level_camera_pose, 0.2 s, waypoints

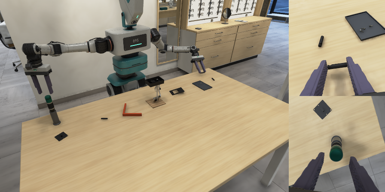R -607 540 948, -1 100 0, -100 -1 1, 56. L 531 743 1616, 23 60 -76, -95 -2 -31, 43. Base. Camera 784, -2 53 85, 100 3 0
R348635487499600500400499501056 L633686654523560424405498469043 B500500500

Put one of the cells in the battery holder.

L629677648523564426407492464042
